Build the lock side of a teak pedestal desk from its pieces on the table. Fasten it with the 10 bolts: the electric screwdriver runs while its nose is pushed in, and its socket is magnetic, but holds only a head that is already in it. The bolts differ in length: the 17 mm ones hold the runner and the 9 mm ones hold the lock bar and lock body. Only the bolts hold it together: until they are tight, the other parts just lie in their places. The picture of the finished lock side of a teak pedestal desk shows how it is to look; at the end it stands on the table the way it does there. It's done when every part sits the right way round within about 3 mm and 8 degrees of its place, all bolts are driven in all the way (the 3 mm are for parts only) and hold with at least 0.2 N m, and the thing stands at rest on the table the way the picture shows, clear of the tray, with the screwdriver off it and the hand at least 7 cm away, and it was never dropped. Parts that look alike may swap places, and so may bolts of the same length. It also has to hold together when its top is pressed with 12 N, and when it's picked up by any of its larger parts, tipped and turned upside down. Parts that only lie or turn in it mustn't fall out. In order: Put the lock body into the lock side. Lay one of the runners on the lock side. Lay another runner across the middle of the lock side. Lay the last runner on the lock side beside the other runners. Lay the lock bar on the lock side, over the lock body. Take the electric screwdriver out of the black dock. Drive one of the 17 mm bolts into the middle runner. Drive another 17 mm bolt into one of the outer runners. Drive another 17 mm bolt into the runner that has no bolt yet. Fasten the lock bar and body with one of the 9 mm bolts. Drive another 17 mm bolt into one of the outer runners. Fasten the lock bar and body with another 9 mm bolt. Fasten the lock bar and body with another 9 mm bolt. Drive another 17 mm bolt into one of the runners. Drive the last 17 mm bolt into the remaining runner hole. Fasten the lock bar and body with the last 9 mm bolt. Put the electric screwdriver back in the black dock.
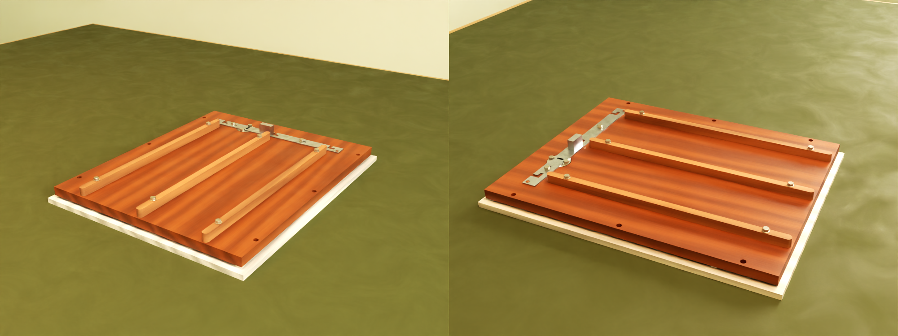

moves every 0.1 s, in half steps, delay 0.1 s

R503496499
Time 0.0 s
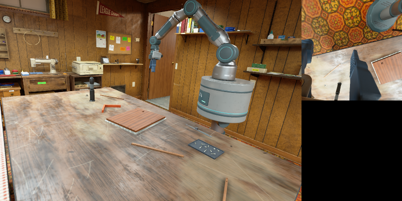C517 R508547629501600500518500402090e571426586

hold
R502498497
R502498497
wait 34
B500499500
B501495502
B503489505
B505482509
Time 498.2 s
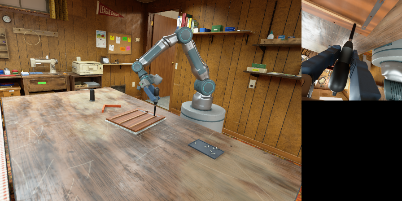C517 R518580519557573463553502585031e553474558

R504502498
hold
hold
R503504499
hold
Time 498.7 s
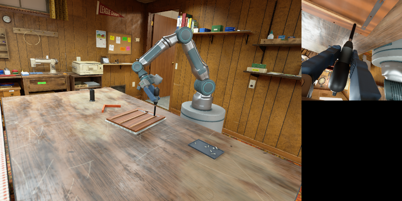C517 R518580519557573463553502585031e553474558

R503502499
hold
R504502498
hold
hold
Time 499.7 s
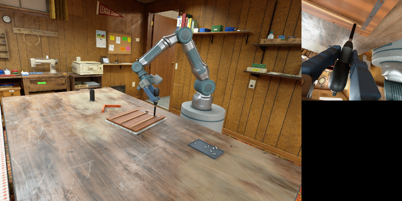C517 R518580519557573463553502585031e553474558

R503502499
hold
R504502498
R504504498
R504502498
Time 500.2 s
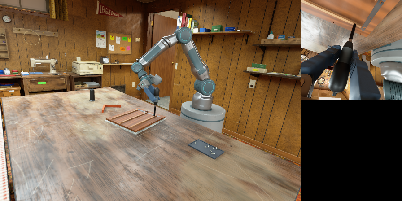C517 R517580519558573463553501585030e553474558

hold
R504502498
hold
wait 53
R504490498
R504474498
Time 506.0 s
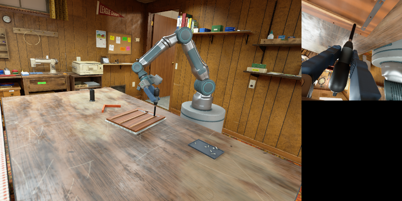C517 R518580519557573463553502585030e553474558

R509454494502502504500
R515436488504502508500
R530440470509500511500
R546456446514496512500
R556474427518494509500
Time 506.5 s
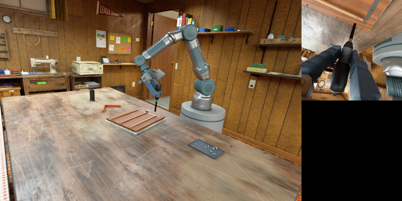C517 R523568513552579468553499585030e566467556

R561484420519494508500
R559490419519498508500
R559494419518498509500
R562496419518500509500
R565500421517502511500
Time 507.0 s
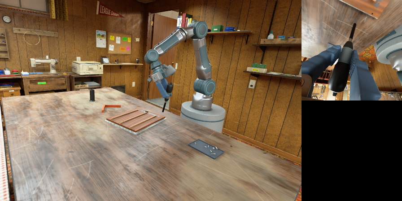C517 R536567494547587484551489585030e577465548

R567504422516506513500
R566504424514506514500
R566506424512508515500
R564508422512510515500
R562510421509514516500
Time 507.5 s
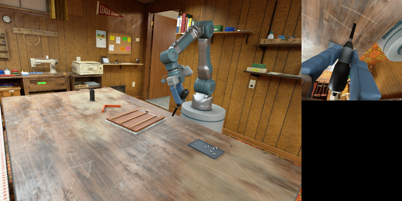C517 R554569472534594496558483580030e585464541

R562510421506516516500
R562510421502518516500
R562508421499520516500
R562506421497522515500
R563504420496524514500
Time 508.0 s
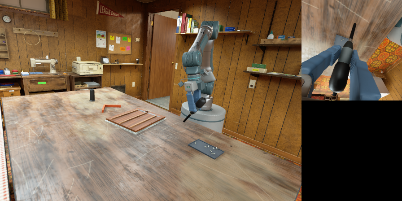C517 R570572451519598496572489568030e591466532

R560500417492526512500
R557496418489526512500
R553498420489526509500
R551506428489524505500
R540520437493520503500
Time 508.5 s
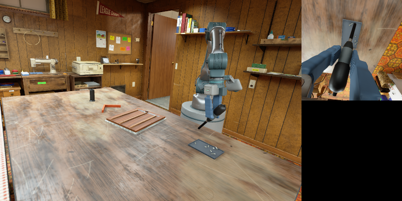C517 R583573432507599488585500552030e598469523

R528532447494516501500
R515542460497514501500
R507544476500514500500
R499540487502510501500
R496534495
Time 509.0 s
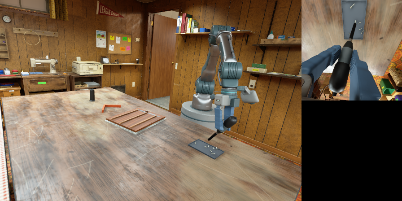C517 R589584421504599486592502540030e599475513

R496526499
R498518503
R499508504498502499500
hold
hold
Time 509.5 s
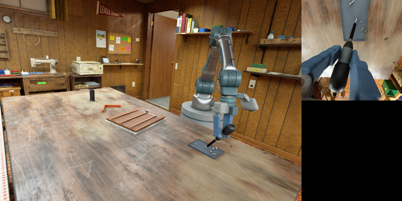C517 R588590420504599486592502538030e598476511

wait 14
R499494504
R499494509
R496494509
R497496508
R498498506
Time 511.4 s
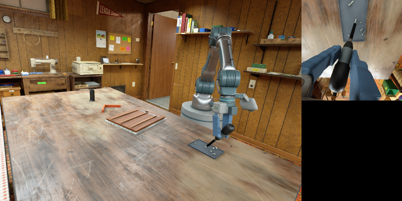C517 R588590421505599486592501538030e598476511

R498500506
R499500504
R501500503
R501500503
R499500504
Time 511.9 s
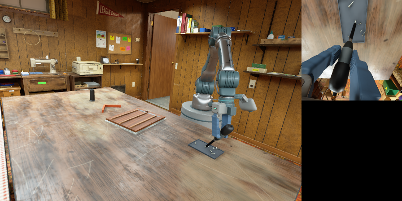C517 R588591422504599486592501538030e598476511

hold
R499498504
hold
R499498504
hold
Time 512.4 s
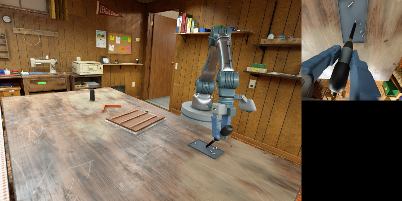C517 R588591422504599486592501538030e598476511

R499498504
R499498504
R499498504
R501494503
hold
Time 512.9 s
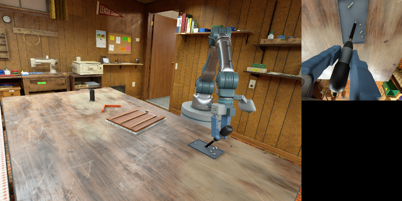C517 R588592422504599486592501538030e598476511

hold
hold
hold
R501496503
hold
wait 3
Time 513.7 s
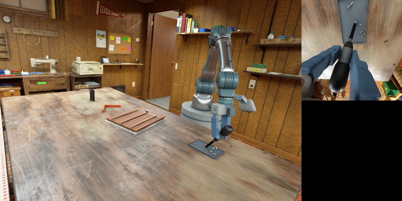C517 R588592422504599486592501538030e598476511

hold
hold
hold
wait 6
R501496503
R502498504499496502500
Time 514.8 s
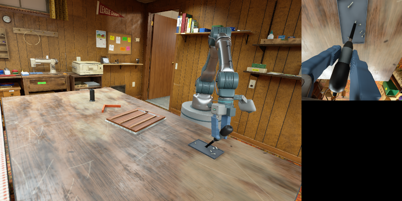C517 R588592422504599486592501538030e598476511

R504498505499492502500
R509498508500486500500
R511498509500482500500
R513498513500476500500
R516496516498472499500
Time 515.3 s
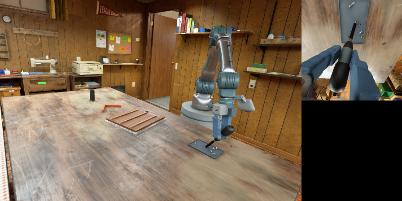C517 R589592424505599487588502548030e598476511

R515496517498470499500
R514496519498472499500
R514498519500472500500
R514498519500472500500
R510498514501480498500
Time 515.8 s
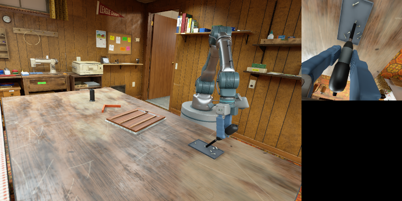C517 R593592428508599488570502571030e599474514

R504496508499492497500
hold
hold
hold
hold
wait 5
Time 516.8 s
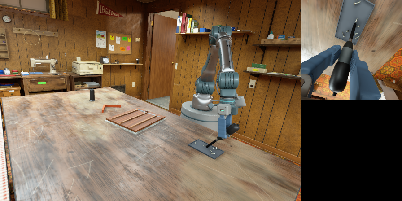C517 R594592429510599489568501573030e599474514

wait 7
R500494500
R502492497503500502500
R506490494508498506500
R512496493511498509500
R513500492514498512500
R513504492516500513500
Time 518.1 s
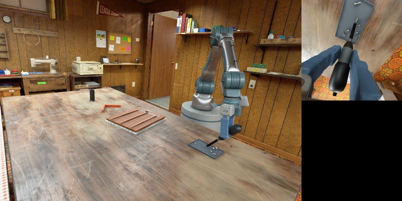C517 R596592427505600496567500574030e601477510

R511506491516500513500
R510506492513498513500
R509506494512498515500
R509506497512500515500
R511508495512500515500
